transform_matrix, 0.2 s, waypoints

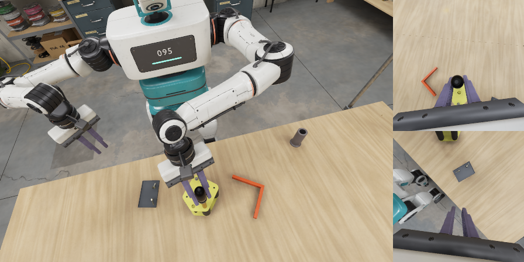R 309 -309 238, 0 1 -100, 65 -76 -1, 20. L 563 15 241, 36 12 -92, 29 -96 -1, 29. Base. Camera 712 31 799, -56 2 -83, 19 98 -11
right matrix: 0.763 0.646 -0.004 0.309 0.646 -0.763 0.008 -0.309 0.002 -0.009 -1.000 0.238; gripper: 0.020
left matrix: 0.885 0.291 0.364 0.563 0.267 -0.957 0.116 0.015 0.382 -0.005 -0.924 0.241; gripper: 0.029
base: 0.000 0.000 0.000

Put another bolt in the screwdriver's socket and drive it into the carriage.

right matrix: 0.764 0.646 -0.004 0.309 0.646 -0.764 0.008 -0.309 0.002 -0.008 -1.000 0.238
left matrix: 0.883 0.295 0.364 0.562 0.270 -0.955 0.119 0.015 0.383 -0.007 -0.924 0.238; gripper: 0.019
base: 0.000 0.000 0.001
